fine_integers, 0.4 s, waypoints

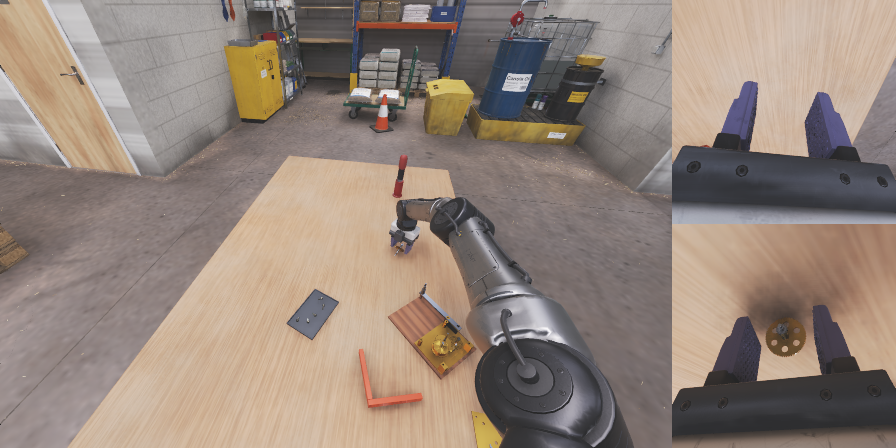R 260 -841 28, 1 0 -100, -96 28 -1, 50. L 449 250 288, 0 0 -100, 100 0 0, 45. Base. Head -66 40. Camera 195 -78 743, 31 -70 -64, -91 -41 0
26024,-84050,2779,-18784,25113,-59,4959,44925,24979,28840,-22189,-22208,23,4549,0,0,0,-11504,6973

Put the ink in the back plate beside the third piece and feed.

26003,-84100,1821,-18799,25125,-70,4959,44950,25001,28879,-22192,-22212,19,4549,5,-4,-1,-11494,6973
